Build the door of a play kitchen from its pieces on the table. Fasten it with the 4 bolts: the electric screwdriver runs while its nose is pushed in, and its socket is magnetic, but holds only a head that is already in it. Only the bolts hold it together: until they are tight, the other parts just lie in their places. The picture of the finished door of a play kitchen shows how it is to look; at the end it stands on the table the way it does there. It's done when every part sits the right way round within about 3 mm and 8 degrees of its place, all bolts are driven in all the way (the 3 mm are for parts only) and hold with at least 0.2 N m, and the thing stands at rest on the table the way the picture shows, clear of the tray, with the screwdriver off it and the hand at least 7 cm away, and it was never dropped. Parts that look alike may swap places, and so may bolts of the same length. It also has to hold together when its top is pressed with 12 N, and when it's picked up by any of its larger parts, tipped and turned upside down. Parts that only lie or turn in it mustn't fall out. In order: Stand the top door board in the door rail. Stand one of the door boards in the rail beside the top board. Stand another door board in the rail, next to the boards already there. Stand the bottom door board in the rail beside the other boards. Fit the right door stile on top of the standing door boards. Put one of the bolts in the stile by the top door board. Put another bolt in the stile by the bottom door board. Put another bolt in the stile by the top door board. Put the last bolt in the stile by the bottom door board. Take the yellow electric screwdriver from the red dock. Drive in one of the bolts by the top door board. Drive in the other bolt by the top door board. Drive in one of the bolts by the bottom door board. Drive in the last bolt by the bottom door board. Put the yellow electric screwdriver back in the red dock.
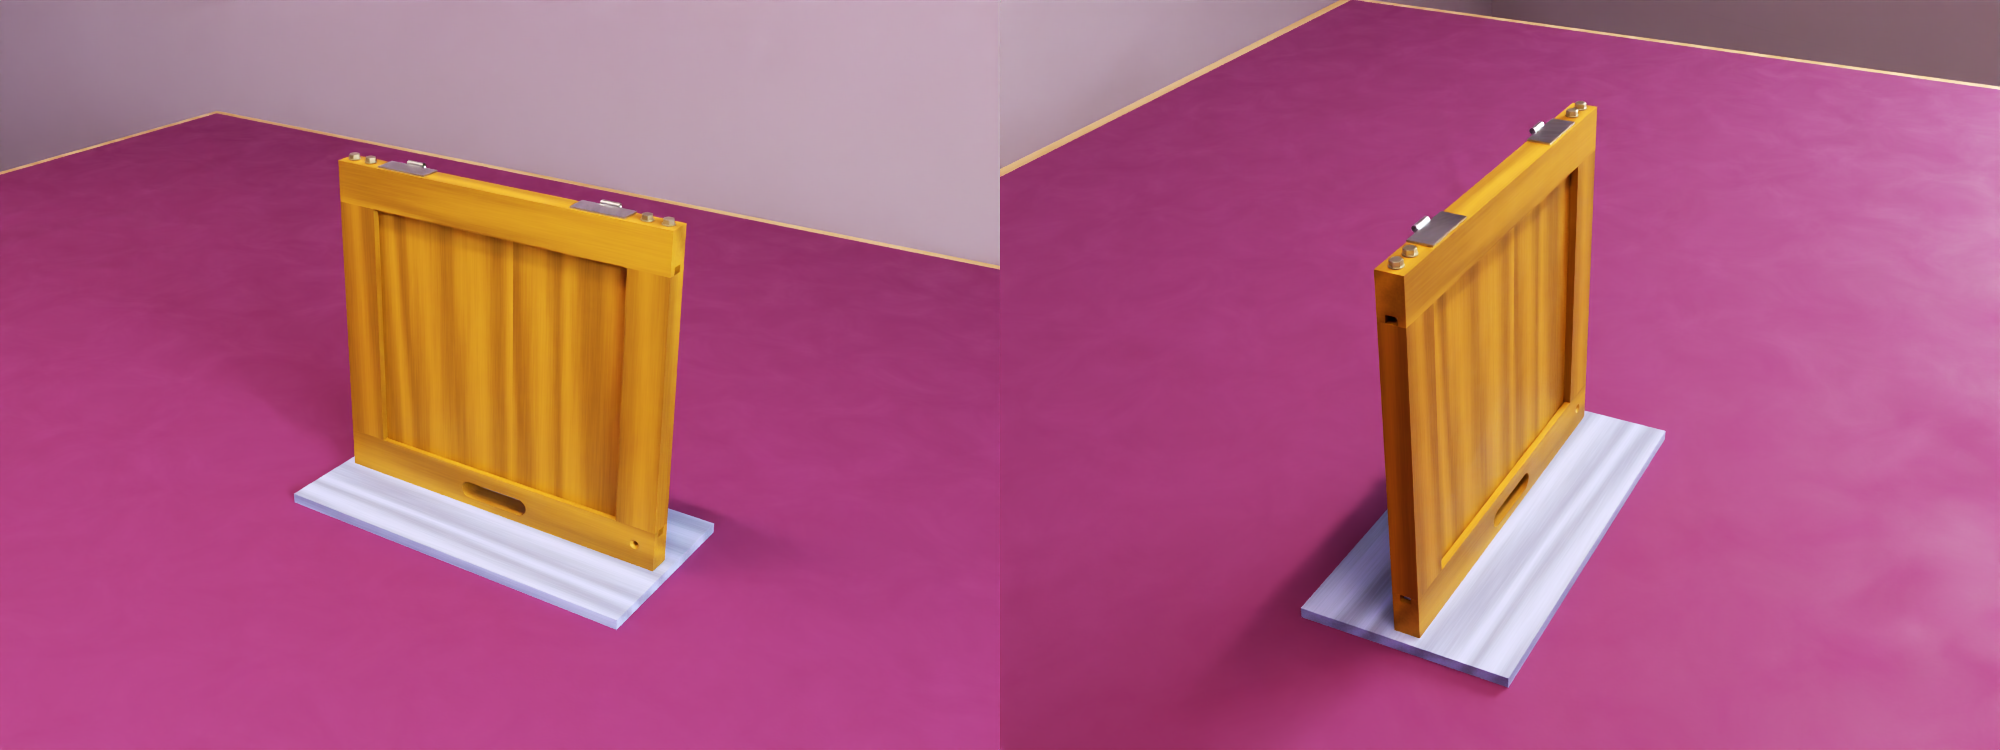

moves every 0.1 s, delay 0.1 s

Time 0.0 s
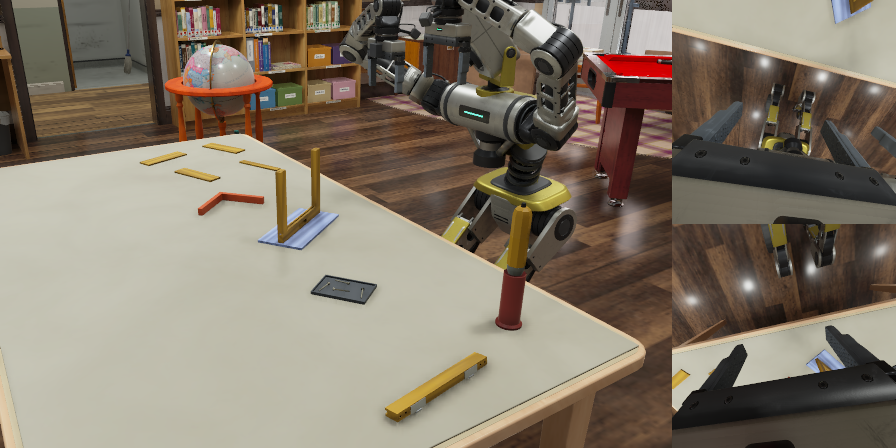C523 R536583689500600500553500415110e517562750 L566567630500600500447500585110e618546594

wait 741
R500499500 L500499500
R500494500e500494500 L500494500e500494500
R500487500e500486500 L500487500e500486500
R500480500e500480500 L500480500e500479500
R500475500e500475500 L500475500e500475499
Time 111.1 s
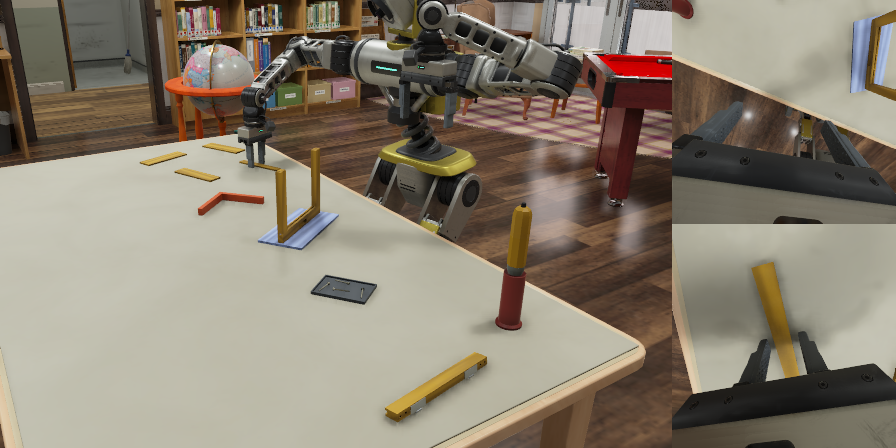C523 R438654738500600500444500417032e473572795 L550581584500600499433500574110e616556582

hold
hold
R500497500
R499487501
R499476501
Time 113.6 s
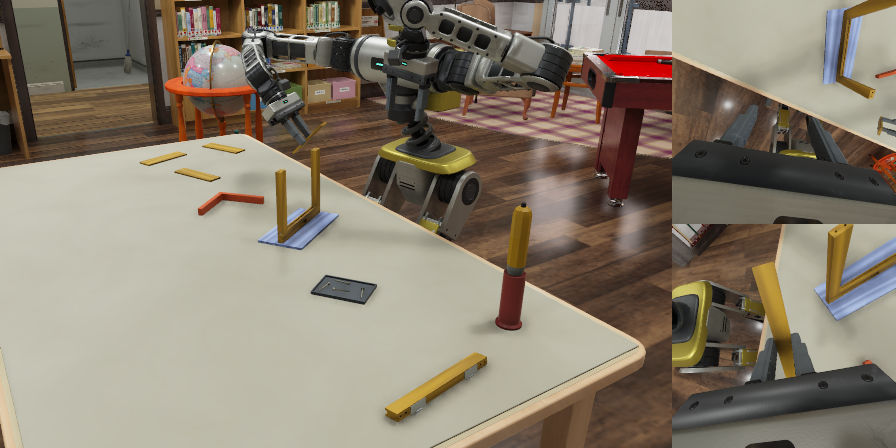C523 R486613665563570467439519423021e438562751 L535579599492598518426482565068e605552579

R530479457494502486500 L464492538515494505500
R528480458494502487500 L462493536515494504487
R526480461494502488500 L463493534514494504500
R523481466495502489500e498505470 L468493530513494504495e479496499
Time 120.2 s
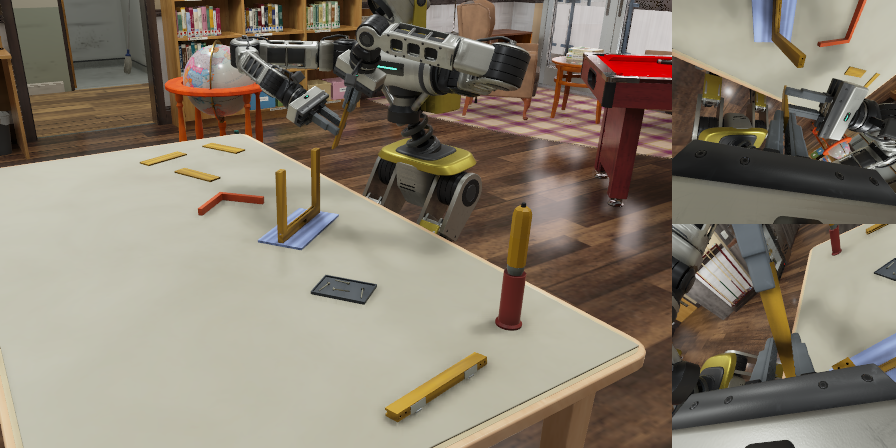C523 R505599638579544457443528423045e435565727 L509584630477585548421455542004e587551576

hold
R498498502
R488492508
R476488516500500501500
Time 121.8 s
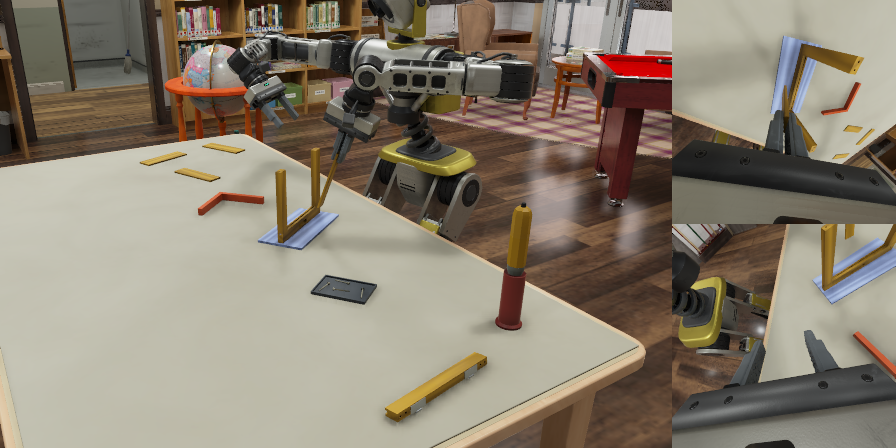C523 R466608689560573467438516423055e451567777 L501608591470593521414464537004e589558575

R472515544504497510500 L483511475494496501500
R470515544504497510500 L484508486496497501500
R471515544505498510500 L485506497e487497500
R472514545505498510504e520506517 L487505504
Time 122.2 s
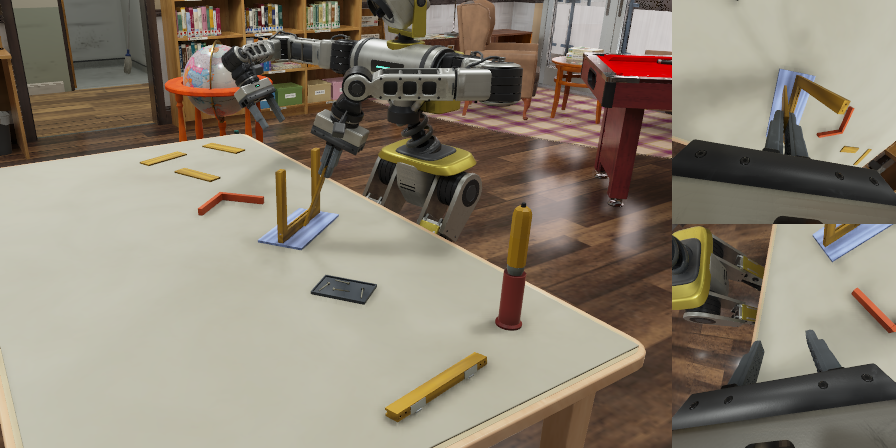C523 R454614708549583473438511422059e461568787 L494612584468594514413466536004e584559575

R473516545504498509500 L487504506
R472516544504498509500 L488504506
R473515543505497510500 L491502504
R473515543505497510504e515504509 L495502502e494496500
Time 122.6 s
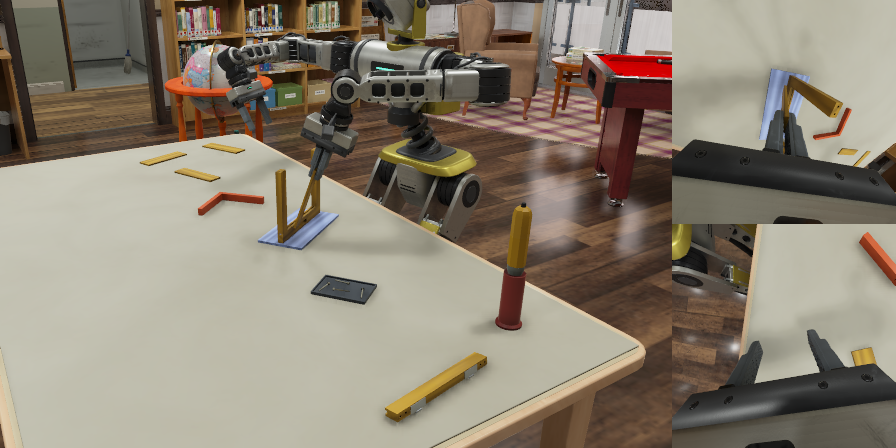C523 R442620727538590479440507421063e469570793 L489613586468594514413465536004e579559575

R472514542505498510500 L498501501
R472514541504498510500
R474515542505498509500
R474513543505498509505
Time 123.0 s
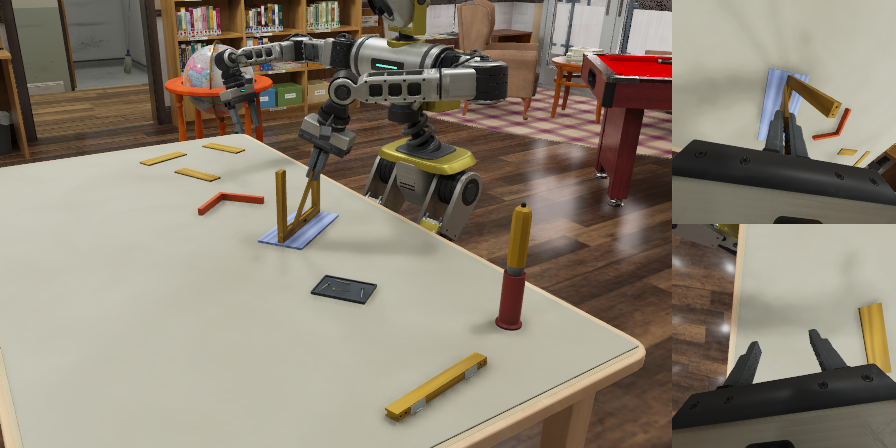C523 R432626743527595485441504419067e473571796 L488614587468594514413465536004e578558575

R473512543504498510500e509503504
R472511542504497510500
R471511542505497510500
R472511543505498509504e502501501
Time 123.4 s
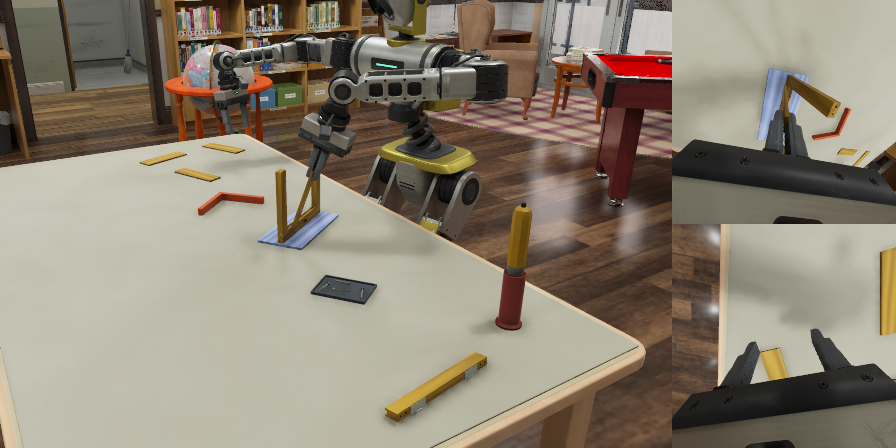C523 R419631764513599493444501417072e477571798 L488614587468594514413465536004e578558575

R473511541505498509500
R476511537504498508500
R482509528503499506500
R489506518503499504500
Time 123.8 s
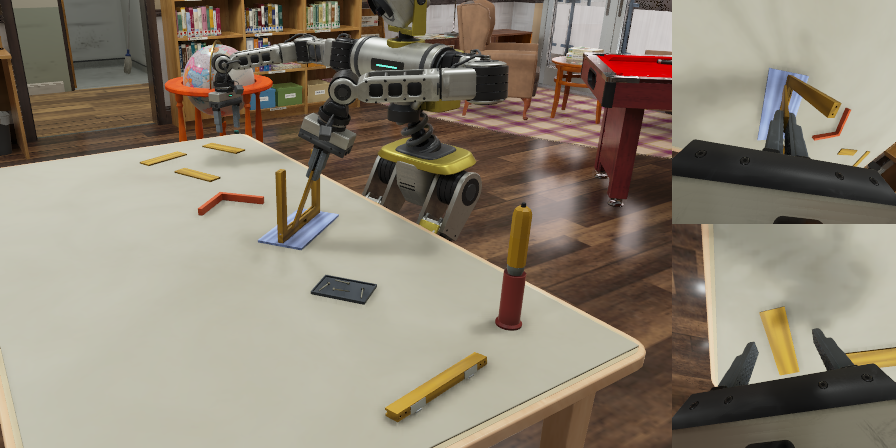C523 R409636780502600498446500416076e477571798 L488614587468594514413465536004e578558575

R495503508
R498500502500500501500
hold
hold
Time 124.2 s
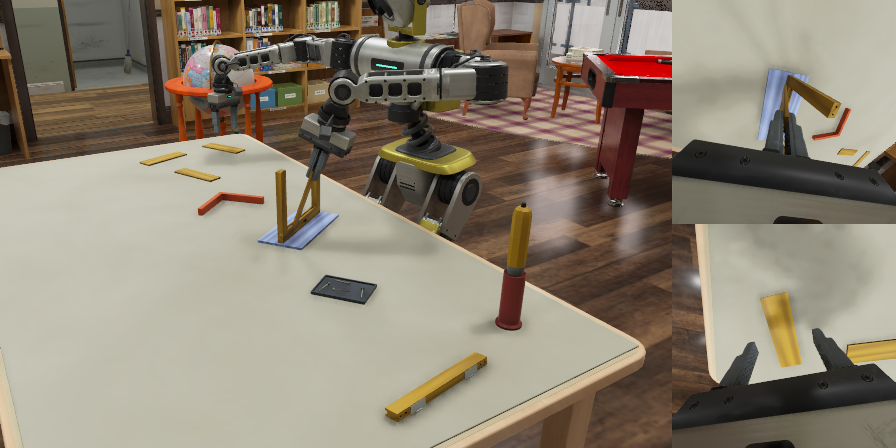C523 R407636782500600500446500416076e477571798 L488614587468594514413465536004e578558575

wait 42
L503498499
L508496499
L512494499500501500500
L513494499
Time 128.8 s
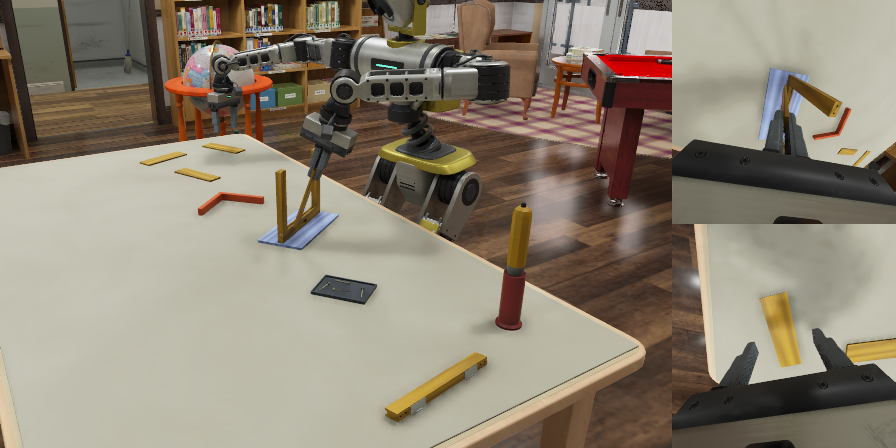C523 R407636782500600500446500416076e477571798 L491613586468594514413465536004e581558575

L508496500
L501499502
R500501500 L495502503501500499500
L491504505
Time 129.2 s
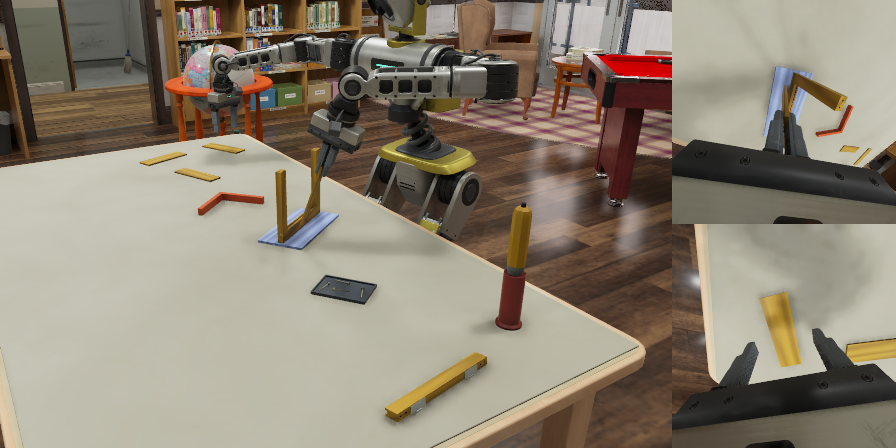C523 R407636782500600500446500416076e477571798 L493611587468594514414465537004e582558575

L489504506
L489504505
L491504504
L493503503
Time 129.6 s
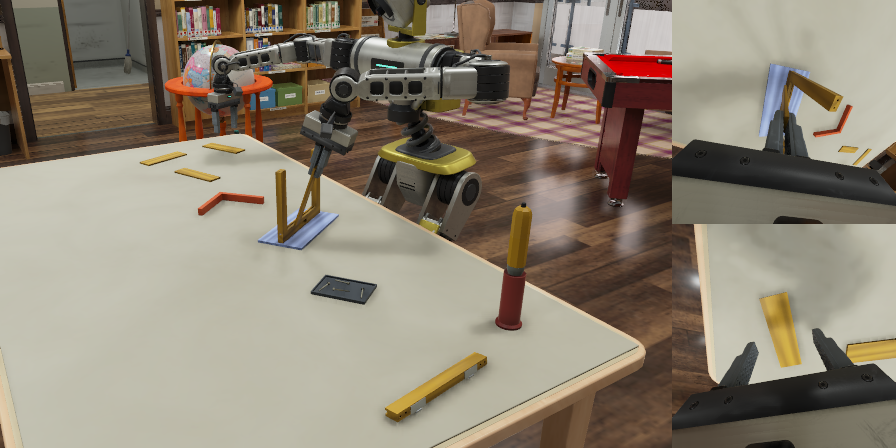C523 R407637782500600500446500416076e477571798 L489613589469594515413466536004e578558575

L496502502
hold
hold
hold
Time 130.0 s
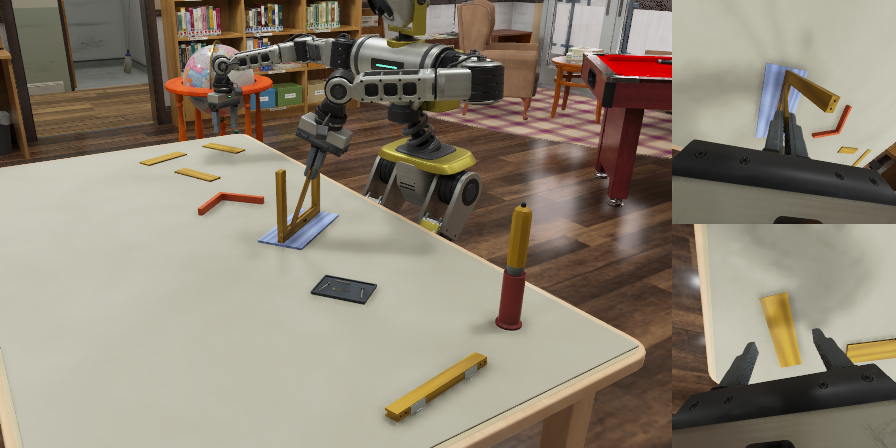C523 R407637782500600500446500416076e477571798 L487614589469594515413466536004e576559575

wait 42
L499500500
L496501501
L493502502
L492503502
L493503502
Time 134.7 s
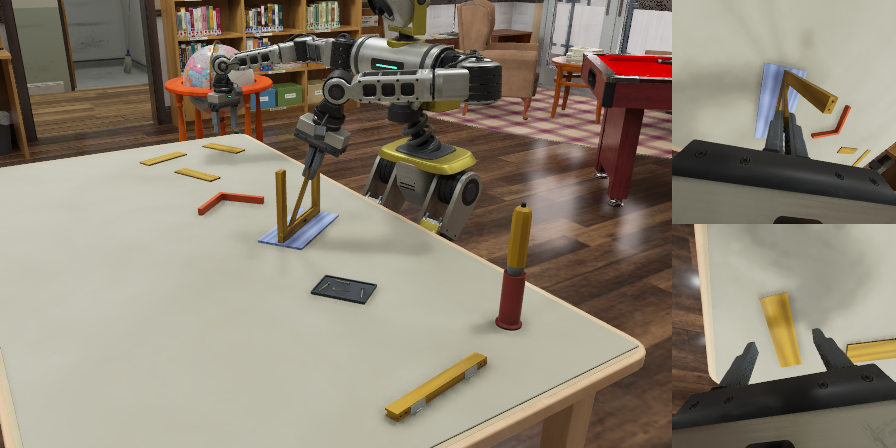C523 R407637782500600500446500416076e477571798 L486614590469594515413466536004e575559576

L496503501
L499503500
hold
L502501500
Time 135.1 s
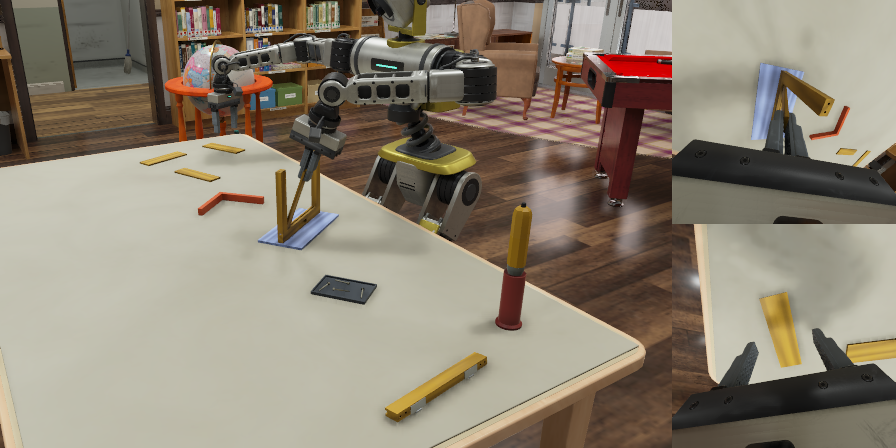C523 R407637782500600500446500416076e477571798 L484616590469594515413466536004e573559576

L502501500
L502501499
L501501499
L500502500
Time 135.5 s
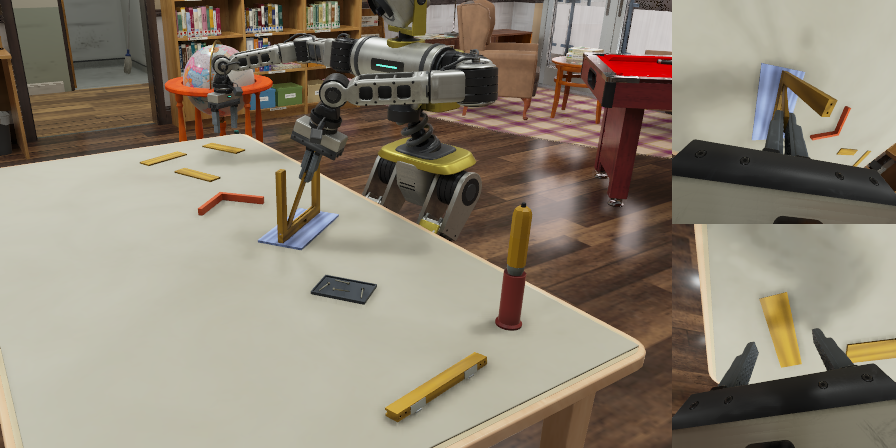C523 R407637782500600500446500416076e477571798 L484616590469594515414465536004e573560576

L498501501498500498500
L495500502497500496500
L491499503496500492500
L489499504495500491500
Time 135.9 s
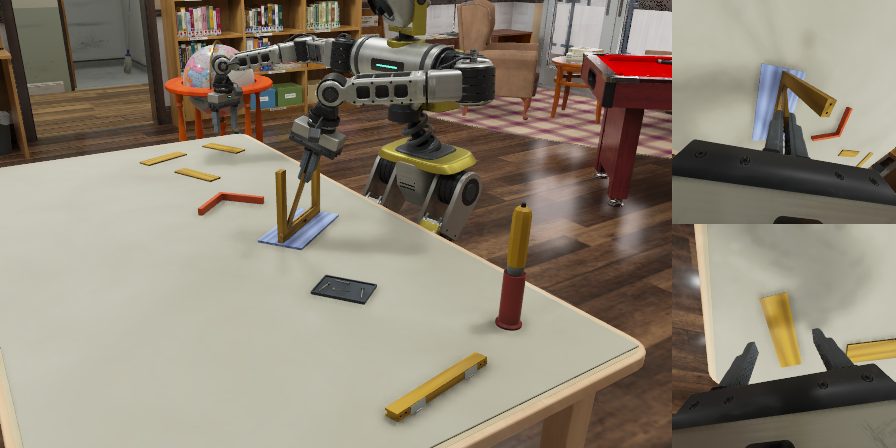C523 R407637782500600500446500416076e477571798 L483616591473595513412470537004e568558577

L488499503495500491500
L490498502496500493500
L494499499498500496500
L497499498
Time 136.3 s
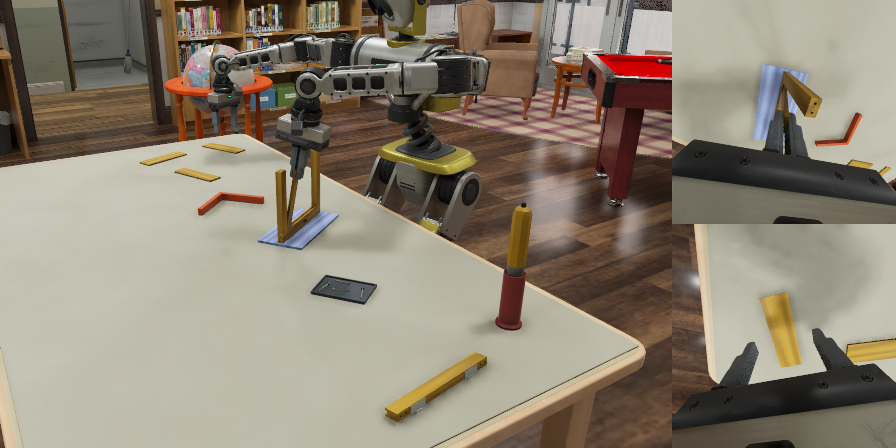C523 R407637782500600500446500416076e477571798 L479615592485599507409483539004e558556580

L499500497499500500500
L499500499
L499500498
hold
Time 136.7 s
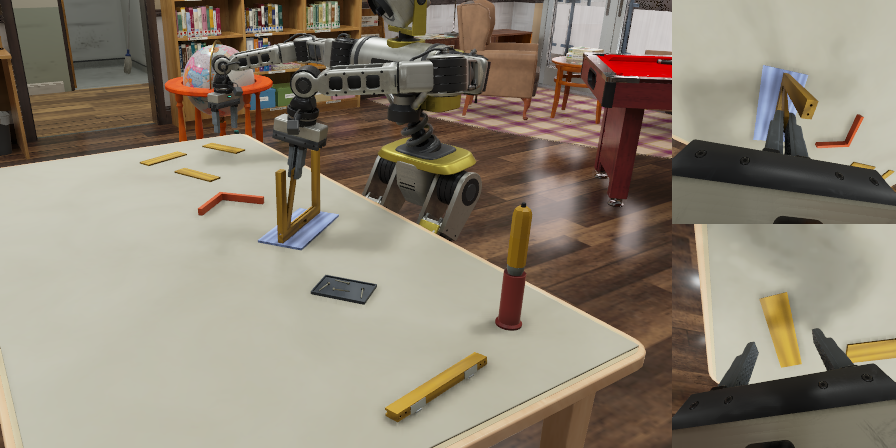C523 R407637782500600500446500416076e477571798 L478615592486599507409484539004e558556580

L499501499
hold
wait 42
L500500500499500500531
hold
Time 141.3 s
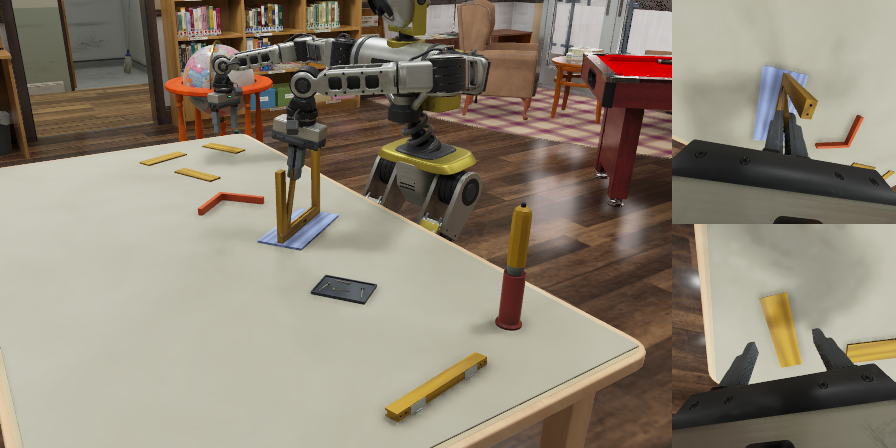C523 R407637782500600500446500416076e477571798 L478615591486599507409484539004e557556580

hold
hold
hold
hold
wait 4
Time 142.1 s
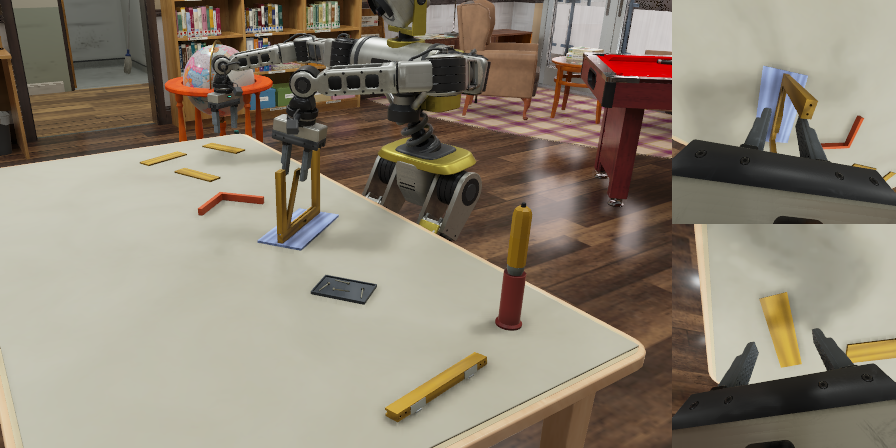C523 R407637782500600500446500416076e477571798 L478615591486599506409484539035e557556580

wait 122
R500504501500500500496e500504500 L500498499
R500518502 L501491499e502494501
R499531504500500500494 L503483500
R498536505 L504476501
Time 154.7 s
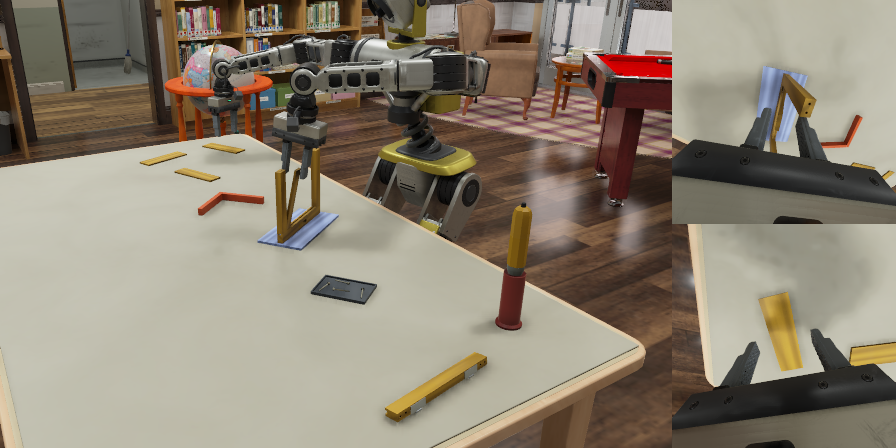C523 R407644783500600499446500416066e476572797 L479611591486599506409484539035e558553581

R498533505501500500500 L506475502501500500500
R499523503 L511476506503499500500
R500513501 L516478512506499499500
R501506500 L522480521509499498500
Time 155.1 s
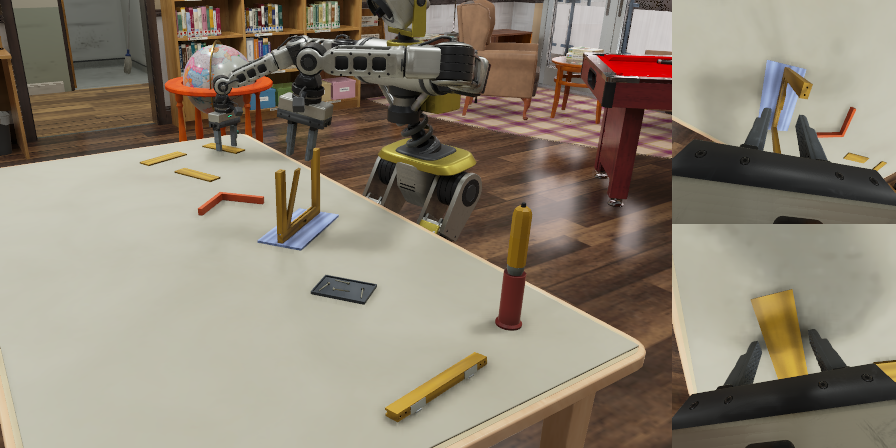C523 R407654784500600500446500416066e472572795 L483601594486598510409483537035e563550580

R500502500500500500460 L526480529510498497500
R500502500500500500460 L528478534511497497500e520492497
R500502500500500500460 L527474535512498497503
R500502500500500500490 L524472535511498497500
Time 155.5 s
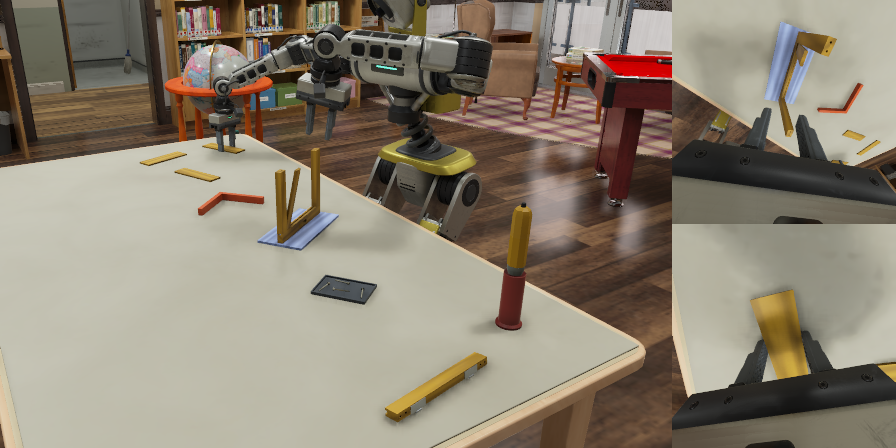C523 R407655784500600500446500416047e472571795 L495591607489596525407481531038e571547579

R500502500500500500490 L521471534510498497496
R500502500500500500490 L520471533510499497500
R500499500 L517472530509499497500
R500489501 L512479522506499497500
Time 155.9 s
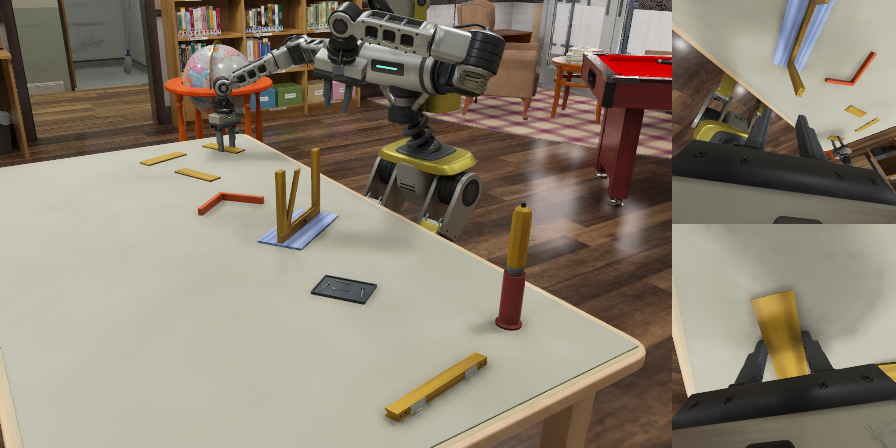C523 R407654784500600500446500416047e472571795 L503579621492592538406480527034e575544579

R500478501e509503505 L507486513504500498500e502492502
R500471501 L504494505
R501470498500502499500 L501499501
R507474491499506497500
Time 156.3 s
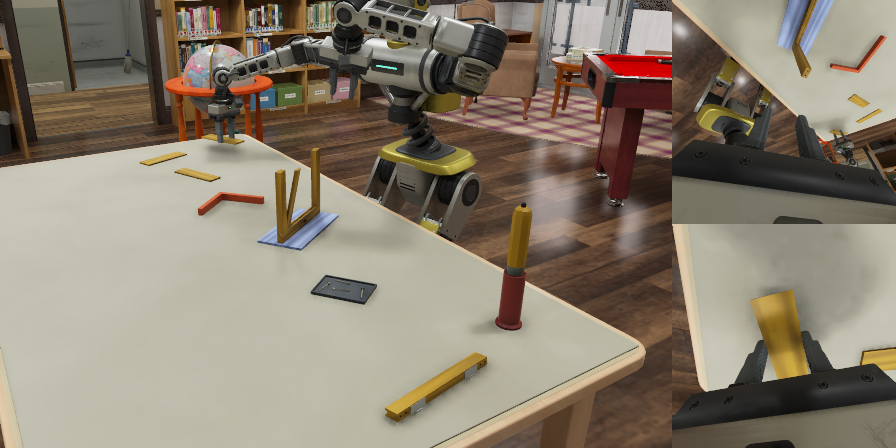C523 R407643784500600500445500416047e476572797 L505575625493591541405481526034e576542579

R512478481499511495500
R518483471499517492500
R524488462500523490500e497500499
R528490457500526488500
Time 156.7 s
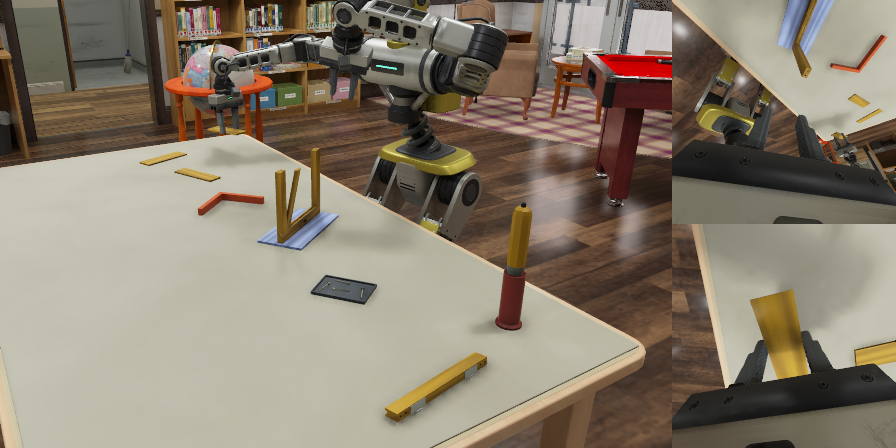C523 R414636772511599498427506432047e476571797 L505575625493591541405481526034e576542579

R529490455501527487500 L500499500
R528489454502527487500
R528489455503527487500
R529489456504527487500e488501493
